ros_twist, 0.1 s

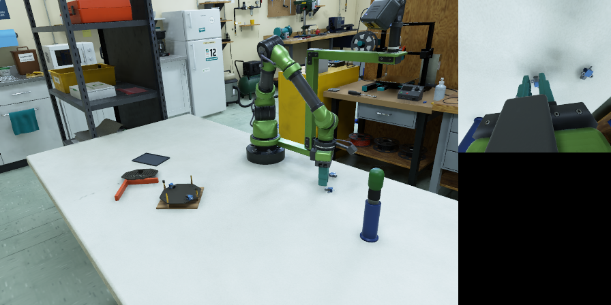R 74 358 40, 0 0 -100, -88 -47 0, 20. Camera 946 965 590, -56 -73 -38, -77 63 -6

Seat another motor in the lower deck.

twist: {linear: {x: -0.002, y: 0.004, z: -0.042}, angular: {x: -0.01, y: 0.01, z: 0.06}}
gripper: {position: 0.020}
